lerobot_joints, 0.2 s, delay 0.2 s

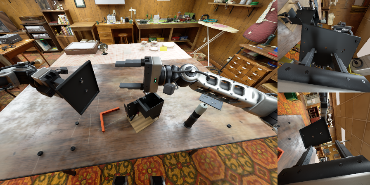R joints 60 43 -68 119 -47 23 -149, 369 56 377, 0 100 0, 0 0 100, 74. L joints 97 75 -112 99 -11 78 -21, 353 218 313, -25 -94 -22, -18 -18 97, 58. Torso joints 442. Base. Head 0 46. Camera 121 0 556, 70 0 -72, 0 -100 0
{"right_j1.pos": 60.3, "right_j2.pos": 43.1, "right_j3.pos": -67.6, "right_j4.pos": 119.2, "right_j5.pos": -46.9, "right_j6.pos": 22.7, "right_j7.pos": -149.4, "right_grip.pos": 67, "left_j1.pos": 96.9, "left_j2.pos": 75.3, "left_j3.pos": -112.5, "left_j4.pos": 99.1, "left_j5.pos": -11.0, "left_j6.pos": 78.0, "left_j7.pos": -21.3, "left_grip.pos": 52, "t1.pos": 441.8, "forward.pos": 0.0, "left.pos": 0.0, "turn_left.pos": 0.0, "pan.pos": 0.0, "tilt.pos": 45.9}

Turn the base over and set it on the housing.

{"right_j1.pos": 59.6, "right_j2.pos": 43.0, "right_j3.pos": -67.5, "right_j4.pos": 119.1, "right_j5.pos": -46.9, "right_j6.pos": 22.8, "right_j7.pos": -150.0, "right_grip.pos": 67, "left_j1.pos": 91.3, "left_j2.pos": 77.6, "left_j3.pos": -109.8, "left_j4.pos": 116.3, "left_j5.pos": 3.7, "left_j6.pos": 53.3, "left_j7.pos": -20.8, "left_grip.pos": 43, "t1.pos": 445.8, "forward.pos": -0.1, "left.pos": 0.0, "turn_left.pos": 0.0, "pan.pos": 0.0, "tilt.pos": 45.9}
